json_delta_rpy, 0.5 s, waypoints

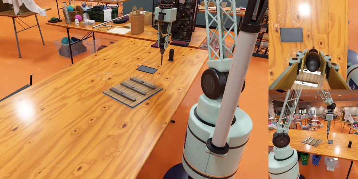R 476 -439 255, 0 1 -100, -98 19 0, 35. Base. Camera -7 943 728, 39 -77 -50, -89 -46 1

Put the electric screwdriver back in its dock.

{"arm": {"position": {"x": 16.5, "y": -185.6, "z": 28.9}, "rotation": {"roll": -1.1, "pitch": -0.1, "yaw": 0.0}, "grip": 0.00}}
